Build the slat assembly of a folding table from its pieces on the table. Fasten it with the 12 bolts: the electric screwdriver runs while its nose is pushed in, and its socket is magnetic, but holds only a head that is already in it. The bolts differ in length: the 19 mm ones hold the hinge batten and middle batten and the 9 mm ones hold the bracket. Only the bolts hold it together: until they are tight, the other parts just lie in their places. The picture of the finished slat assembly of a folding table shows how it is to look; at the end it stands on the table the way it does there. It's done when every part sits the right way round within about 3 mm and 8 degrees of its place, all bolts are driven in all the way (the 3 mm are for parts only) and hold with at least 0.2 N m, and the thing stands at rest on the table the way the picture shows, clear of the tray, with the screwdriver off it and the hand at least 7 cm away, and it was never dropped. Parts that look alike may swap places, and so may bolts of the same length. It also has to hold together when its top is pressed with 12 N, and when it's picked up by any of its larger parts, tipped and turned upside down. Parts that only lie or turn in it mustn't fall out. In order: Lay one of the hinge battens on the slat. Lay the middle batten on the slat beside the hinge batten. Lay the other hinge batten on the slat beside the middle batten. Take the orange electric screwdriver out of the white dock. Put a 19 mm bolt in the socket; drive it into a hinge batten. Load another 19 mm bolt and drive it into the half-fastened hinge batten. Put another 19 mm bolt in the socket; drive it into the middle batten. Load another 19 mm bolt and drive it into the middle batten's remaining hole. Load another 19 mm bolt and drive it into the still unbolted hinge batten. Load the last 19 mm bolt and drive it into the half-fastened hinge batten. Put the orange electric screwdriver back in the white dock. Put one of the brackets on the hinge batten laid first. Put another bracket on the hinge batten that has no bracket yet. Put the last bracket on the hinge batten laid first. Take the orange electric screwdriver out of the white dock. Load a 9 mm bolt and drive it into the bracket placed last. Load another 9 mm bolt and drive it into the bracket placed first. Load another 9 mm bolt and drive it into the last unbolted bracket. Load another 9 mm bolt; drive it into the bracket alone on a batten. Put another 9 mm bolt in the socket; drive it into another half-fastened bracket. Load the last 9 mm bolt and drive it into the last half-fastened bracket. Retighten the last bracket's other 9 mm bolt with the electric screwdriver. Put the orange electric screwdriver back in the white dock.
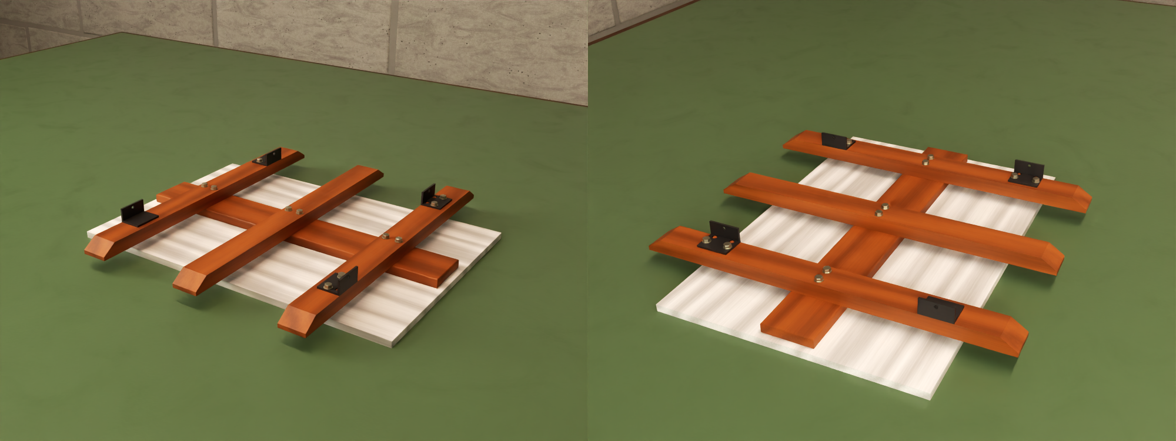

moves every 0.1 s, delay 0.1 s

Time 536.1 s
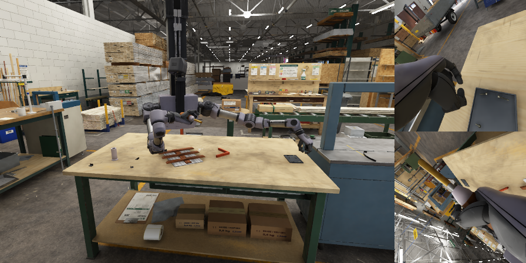C515 R497544546574441532556581519000t535563604i521537568m505536568r489532564l475530561e433608581 L690635616500600501441499581002t516466609i522441610m505457574r489460566l473462559e600584658

Ri500507489m501510490r501510489l499509486
Ri500507489m501510490r501509489l499509486
Ri500507489m501510489r501509489l499509486
Ri500507489m501510489r501510489l499509486
Ri500507489m501510489r501510489l499509486
Ri500508489m501510490r501510489l499509486
Ri500508489m501510490r501510489l499509486
Ri500507490m501510490r501510489l499509486
Ri500507489m501510490r501510489l499509486
Ri500507489m501510489r501509489l499509486
Ri500507489m501510489r501509489l499509486
Ri500507489m501510489r501510489l499509486
Ri500507489m501510490r501510489l499509486
Ri500507489m501510490r501510489l499509486
Ri500507489m501510490r501510489l499509487
Ri500507489m501510490r501510489l499509487
Ri500507489m501510489r501509489l499509486
Ri500507489m501510489r501509488l499509486
Ri500507489m502510489r501509488l499509486
Ri500507489m502510489r501510489l499509486
Ri500507489m502510490r501510489l499509486
Ri500507489m502510490r501510489l499509486
Ri500507489m502510489r501510489l499509486
Ri500507489m502510489r501510489l499509486
Ri500507489m502510489r501510489l499509486
Ri500507489m502510489r501510489l499509486
Ri500507489m502510489r501510489l499509486
Ri500507489m502510490r501510489l499509486
Ri500507489m502510490r501510489l499509486
Ri500507489m502510490r501510489l499509486
Ri500507489m502510489r501510489l499509486
Ri500507489m502510489r501510489l499509486
Ri500507489m502510489r501510489l499509486
Ri500507489m502510489r501510489l499509486
Ri500507489m502510489r501510489l499509486
Ri500507489m502510489r501510489l499509486
Ri500507489m502510489r501510489l499509486
Ri500507489m502510489r501510489l499509486
Ri500507489m502510490r501510489l499509485
Ri500507489m502510490r501510489l499509485
Ri500507489m502510490r501510489l499509485
Ri500508490m502510489r501510489l499509486
Ri500508490m502510489r501510489l499509486
Ri500507489m502510489r501510489l499509486
Ri500507489m502510489r501510489l499509485
Ri500507489m502510489r501510489l499509485
Ri500507489m502510490r501510489l499509485
Ri500507489m502510490r501510489l499509486
Ri500507489m502510490r501510489l499509486
Ri500507489m502510489r501510489l499509486
Ri500507489m502510489r501510489l499509485
Ri500507489m502510489r501510489l499509485
Ri500507489m502510490r501510489l499509485
Ri500507489m502510490r501510489l499509486
Ri500507489m502510490r501510489l499509486
Ri500507489m502510490r501510489l499509486
Ri500507489m502510489r501510489l499509485
Ri500507489m502510489r501510489l499509485
Ri500507489m502510489r501510489l499509486
Ri500507489m502510490r501510489l499509486
Ri500507489m502510490r501510489l499509486
Ri500507489m502510490r501510489l499509485
Ri500507489m502510490r501510489l499509485
Ri500507489m502510490r501510489l499509486
Ri500507489m502510489r501510489l499509486
Ri500507489m502510489r501510489l499509486
Ri500507489m502510489r501510489l499509485
Ri500507489m502510490r501510489l499509485
Ri500507489m502510490r501510489l499509486
Ri500507489m502510490r501510489l499509486
Ri500507489m502510490r501510489l499509486
Ri500507489m502510489r501510489l499509485
Ri500507489m502510489r501510489l499509485
Ri500507489m502510489r501510489l499509486
Ri500507489m502510490r501510489l499509486
Ri500507489m502510490r501510489l499509486
Ri500507489m502510490r501510489l499509485
Ri500507489m502510490r501510489l499509485
Ri500507489m502510490r501510489l499509486
Ri500507489m502510490r501510489l499509486
Ri500507489m502510489r501510489l499509486
Ri500507489m502510489r501510489l499509485
Ri500507489m502510489r501510489l499509485
Ri500507489m502510490r501510489l499509486
Ri500507489m502510490r501510489l499509486
Ri500507489m502510490r501510489l499509486
Ri500507489m502510490r501510489l499509485
Ri500507489m502510489r501510489l499509485
Ri500507489m502510489r501510489l499509486
Ri500507489m502510489r501510489l499509486
Ri500507489m502510490r501510489l499509486
Ri500507489m502510490r501510489l499509485
Ri500507489m502510490r501510489l499509485
Ri500507489m502510490r501510489l499509486
Ri500507489m502510490r501510489l499509486
Ri500507489m502510489r501510489l499509486
Ri500507489m502510489r501510489l499509485
Ri500507489m502510489r501510489l499509485
Ri500507489m502510490r501510489l499509486
Ri500507489m502510490r501510489l499509486
Ri500507489m502510490r501510489l499509486
Ri500507489m502510490r501510489l499509485
Ri500507489m502510490r501510489l499509485
Ri500507489m502510489r501510489l499509485
Ri500507489m502510489r501510489l499509486
Ri500507489m502510489r501510489l499509486
Ri500507489m502510490r501510489l499509486
Ri500507489m502510490r501510489l499509485
Ri500507489m502510490r501510489l499509485
Ri500507489m502510490r501510489l499509486
Ri500507489m502510490r501510489l499509486
Ri500507489m502510489r501510489l499509486
Ri500507489m502510489r501510489l499509485
Ri500507489m502510489r501510489l499509485
Ri500507489m502510490r501510489l499509486
Ri500507489m502510490r501510489l499509486
Ri500507489m502510490r501510489l499509486
Ri500507489m502510490r501510489l499509485
Ri500507489m502510490r501510489l499509485
Ri500507489m502510489r501510489l499509486
Ri500507489m502510489r501510489l499509486
Ri500507489m502510489r501510489l499509486
Ri500507489m502510490r501510489l499509485
Ri500507489m502510490r501510489l499509485
Ri500507489m502510490r501510489l499509486
Ri500507489m502510490r501510489l499509486
Ri500507489m502510490r501510489l499509486
Ri500507489m502510489r501510489l499509485
Ri500507489m502510489r501510489l499509485
Ri500507489m502510489r501510489l499509485
Ri500507489m502510490r501510489l499509486
Ri500507489m502510490r501510489l499509486
Ri500507489m502510490r501510489l499509486
Ri500507489m502510490r501510489l499509485
Ri500507489m502510490r501510489l499509485
Ri500507489m502510490r501510489l499509486
Ri500507489m502510489r501510489l499509486
Ri500507489m502510489r501510489l499509486
Ri500507489m502510489r501510489l499509485
Ri500507489m502510490r501510489l499509485
Ri500507489m502510490r501510489l499509486
Ri500507489m502510490r501510489l499509486
Ri500507489m502510490r501510489l499509486
Ri500507489m502510490r501510489l499509485
Ri500507489m502510489r501510489l499509485
Ri500507489m502510489r501510489l499509486
Ri500507489m502510489r501510489l499509486
Ri500507489m502510490r501510489l499509486
Ri500507489m502510490r501510489l499509486
Ri500507489m502510490r501510489l499509485
Ri500507489m502510490r501510489l499509485
Ri500507489m502510490r501510489l499509486
Ri500507489m502510490r501510489l499509486 L499501501t499502500i500497500
Ri500507489m502510489r501510489l499509486 L493503502502499501500t500506500i501494500
